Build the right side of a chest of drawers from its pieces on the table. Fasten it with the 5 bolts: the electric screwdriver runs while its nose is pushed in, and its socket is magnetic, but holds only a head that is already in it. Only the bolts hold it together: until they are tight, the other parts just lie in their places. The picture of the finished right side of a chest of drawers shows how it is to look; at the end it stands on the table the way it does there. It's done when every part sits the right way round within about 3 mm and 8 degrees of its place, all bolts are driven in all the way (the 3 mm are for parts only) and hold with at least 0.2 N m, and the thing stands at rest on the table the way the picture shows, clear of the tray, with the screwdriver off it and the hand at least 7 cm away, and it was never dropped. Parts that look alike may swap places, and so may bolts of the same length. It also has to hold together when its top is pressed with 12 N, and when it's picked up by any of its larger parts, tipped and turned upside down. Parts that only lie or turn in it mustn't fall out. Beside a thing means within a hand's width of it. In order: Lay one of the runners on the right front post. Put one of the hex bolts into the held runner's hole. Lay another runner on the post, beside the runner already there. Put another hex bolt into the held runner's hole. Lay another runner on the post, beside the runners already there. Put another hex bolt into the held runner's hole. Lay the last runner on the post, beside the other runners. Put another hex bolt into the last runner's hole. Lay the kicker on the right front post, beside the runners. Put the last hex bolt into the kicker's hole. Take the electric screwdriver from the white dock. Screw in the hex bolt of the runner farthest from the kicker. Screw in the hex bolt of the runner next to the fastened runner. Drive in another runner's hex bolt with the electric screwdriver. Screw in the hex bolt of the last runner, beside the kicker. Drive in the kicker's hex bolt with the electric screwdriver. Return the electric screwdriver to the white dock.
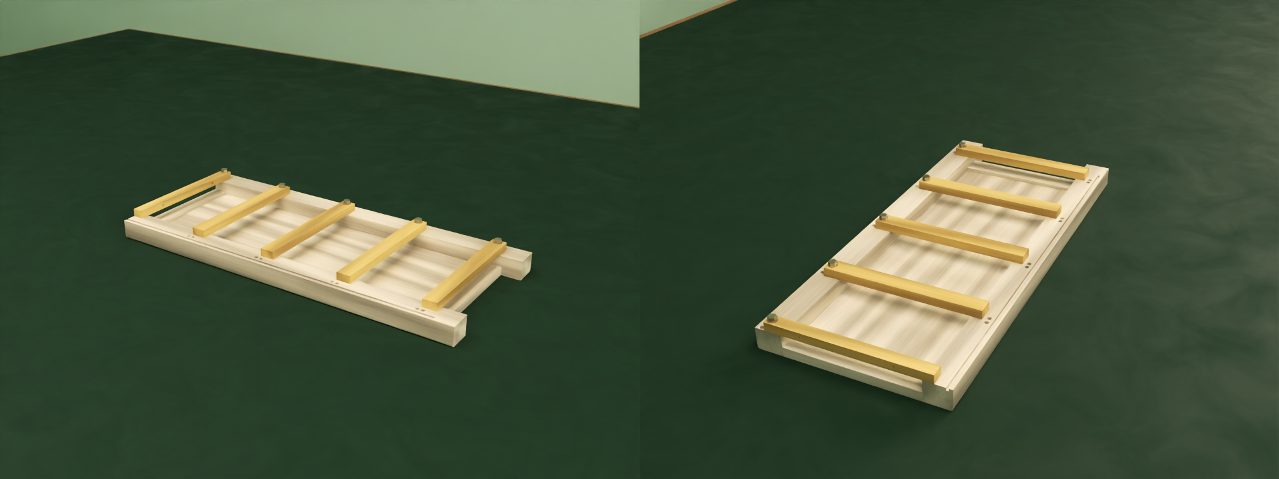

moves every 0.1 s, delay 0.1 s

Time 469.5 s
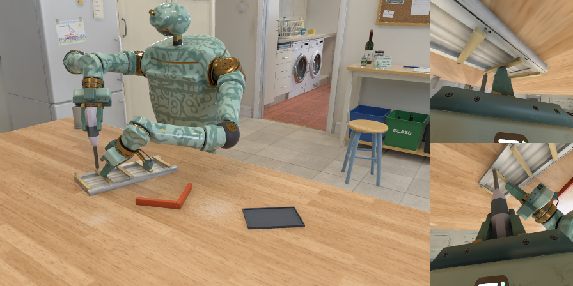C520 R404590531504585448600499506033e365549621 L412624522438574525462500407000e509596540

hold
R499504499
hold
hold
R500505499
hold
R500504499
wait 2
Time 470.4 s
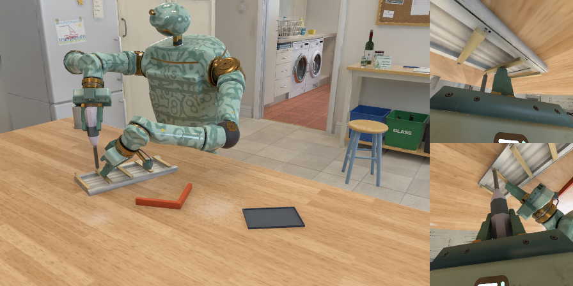C520 R404590531504586448600499506033e365549621 L412624522438574525462500407000e509596540

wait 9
Re501530497
R500505500
R499506499499500500500
R499504499
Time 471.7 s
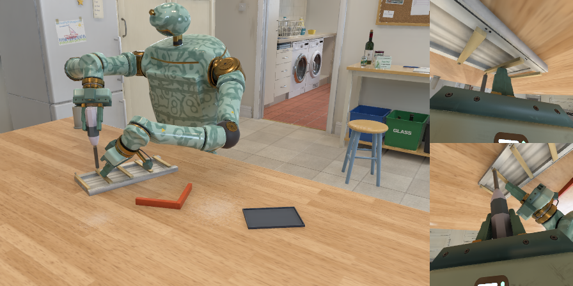C520 R404590531504586448600499506033e365556621 L412624522438574525462500407000e509596540

R499504499500500501500
R498505499
hold
R498504499
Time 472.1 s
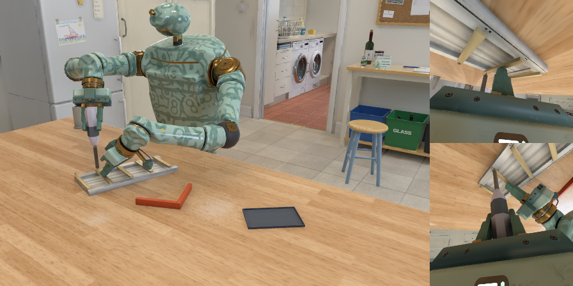C520 R404590531504585448600498506033e365556621 L412624522438574525462500407000e509596540

R498505498
R499505498
R500504498
R500504499
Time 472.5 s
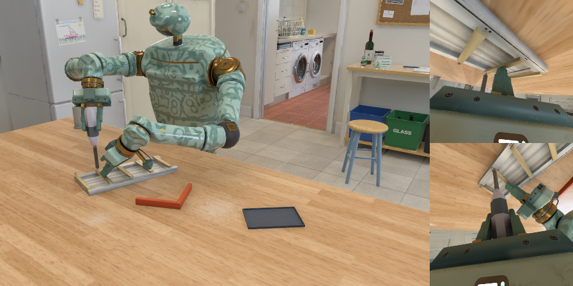C520 R404590531504586449600498506033e365556620 L412624522438574525462500407000e509596540

hold
R499505500
hold
R498504500
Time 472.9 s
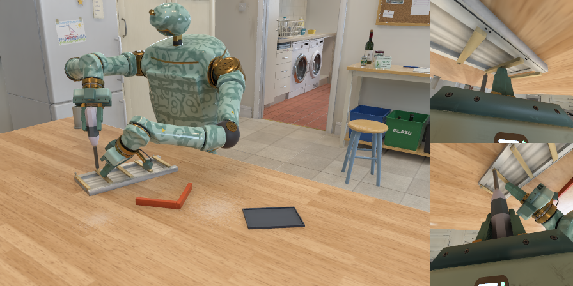C520 R404590531504585448600499506033e365556621 L412624522438574525462500407000e509596540

R498505499
hold
R498505498
hold
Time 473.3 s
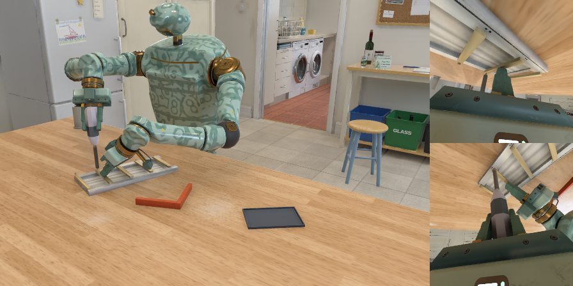C520 R404590531505585448600498506033e365556621 L412624522438574525462500407000e509596540

R499504499
hold
hold
R499505499
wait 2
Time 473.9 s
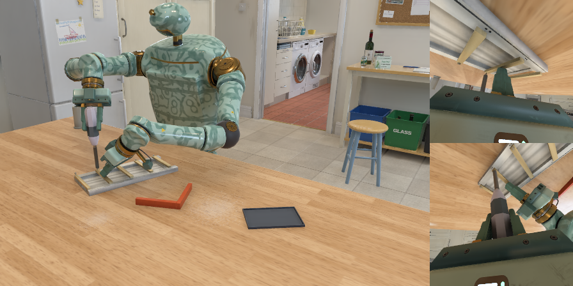C520 R404590531504586448600499506033e365556621 L412624522438574525462500407000e509596540

hold
R499504499
hold
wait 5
Re501514498
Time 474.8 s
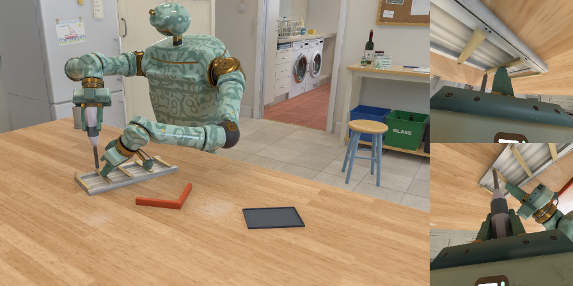C520 R404590531504586448600499506033e365556621 L412624522438574525462500407000e509596540

hold
hold
R499503499
R499501499
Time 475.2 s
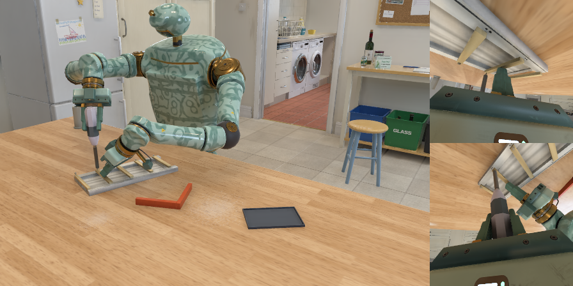C520 R404590531504586448600499506033e365559620 L412624522438574525462500407000e510596540

R499498499
R499496499
R499496499
R499495500
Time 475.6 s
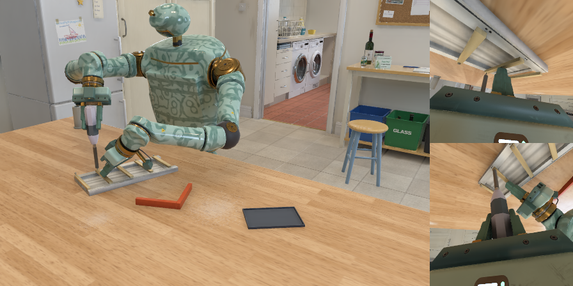C520 R403589531504586448600499506033e365558620 L412624522438574526462501407000e510596540

hold
hold
hold
hold
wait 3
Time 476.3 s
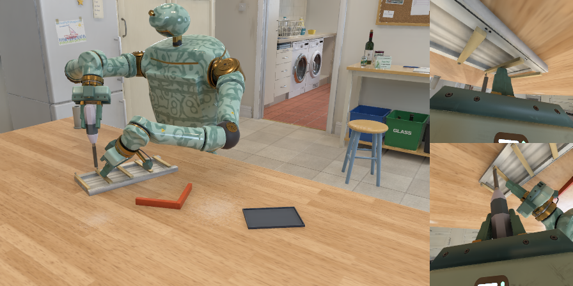C520 R403588531503585448600500506033e365558620 L412624522438574526462501407000e510596540

R500498498
R500497496
R500495496499500501500
R499495496
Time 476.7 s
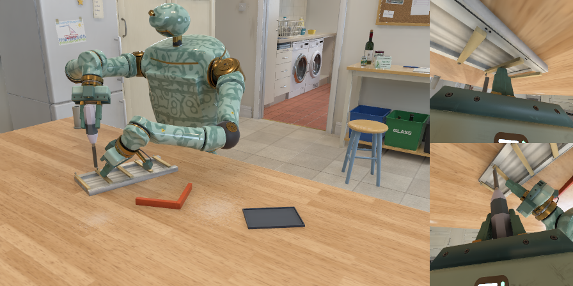C520 R403588530504586448600500506033e366558619 L412624522438574526462501407000e510596540

hold
R501498500
hold
hold
hold
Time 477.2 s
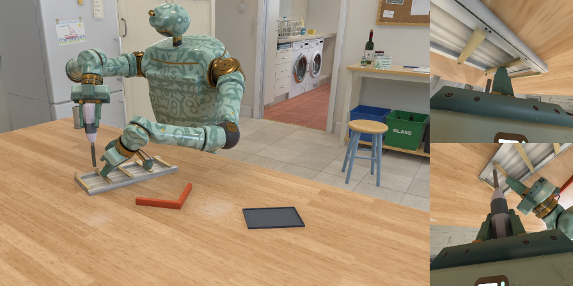C520 R403587528503585448600501506033e367557619 L412624522438574526462501407000e510596540

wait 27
R501499502
R502500503
R503502505501500499500
R503502506
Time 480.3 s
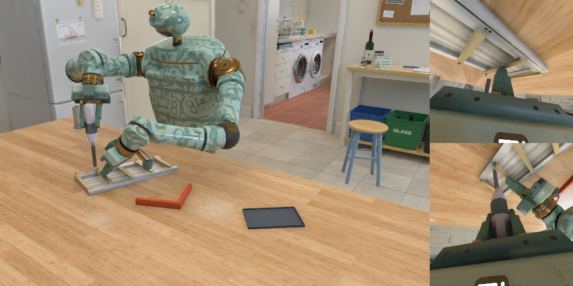C520 R403587529503585447600501506033e367557619 L412624522438574526462501407000e510596540

R502501505
R502501504
R501501502
R500501501
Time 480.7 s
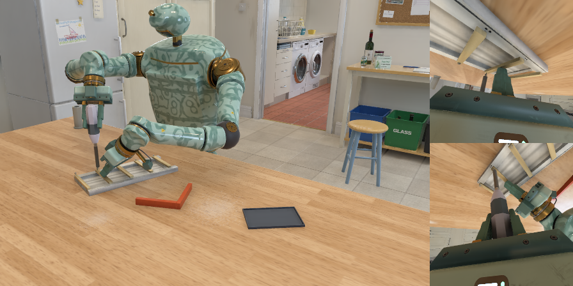C520 R405588531504585448600500506033e366558619 L412624522438574526462501407000e510596540

R500501500
R501501500
hold
hold
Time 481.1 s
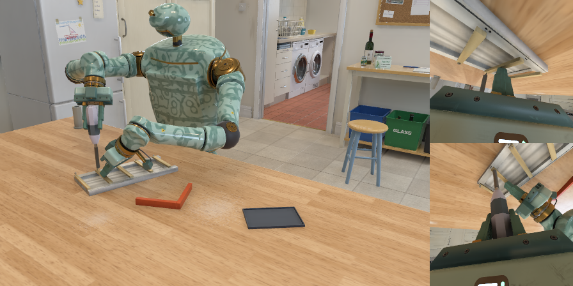C520 R405589531503585448600500506033e366558619 L412624522438574525462500407000e509596540

hold
hold
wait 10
R499500501
R499500503
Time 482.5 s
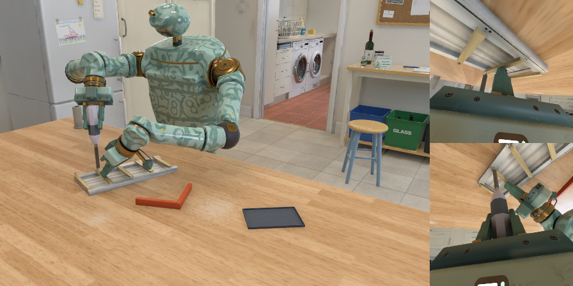C520 R405589531503585448600500506033e366558619 L412624522438574525462500407000e509596540

R498500503
R497500501
R497500499
R497500498
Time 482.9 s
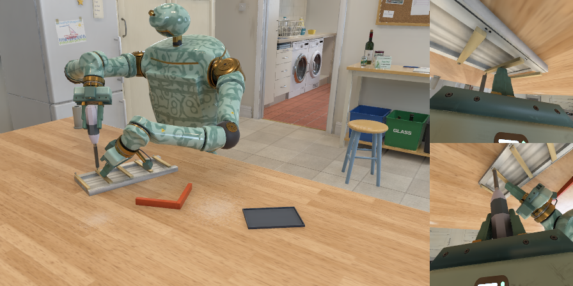C520 R404589532504585448600499506033e365558620 L412624522438574525462500407000e510596540

R499500498
R500500497
R502500497
R503499499
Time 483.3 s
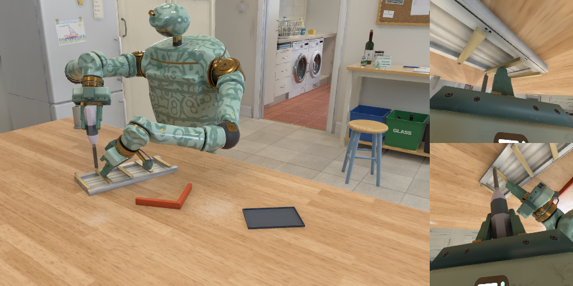C520 R403589530504586449600499506033e365558620 L412624522438574525462500407000e510596540

R503499501
R502499502
R501499503
R500499503
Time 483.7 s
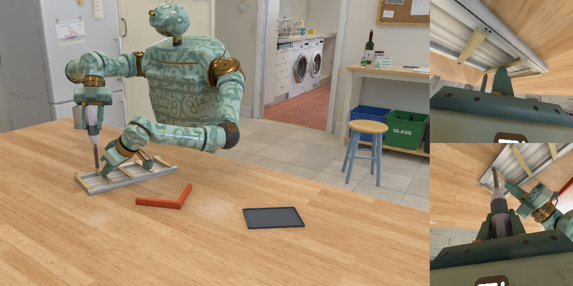C520 R404589531503586448600500506033e366558619 L412624522438574526462501407000e510596540

R499499502
R498499502
R498499501
R499499499
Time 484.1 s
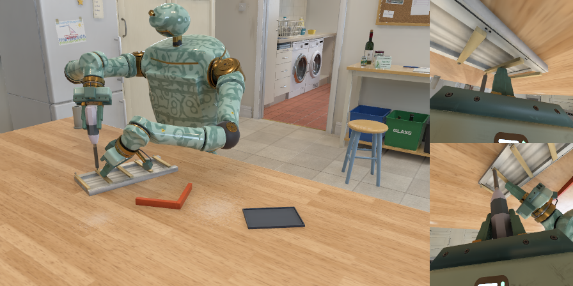C520 R404589531504585448600499506033e365558620 L412624522438574526462501407000e510596540

hold
R501499499
hold
R501499500
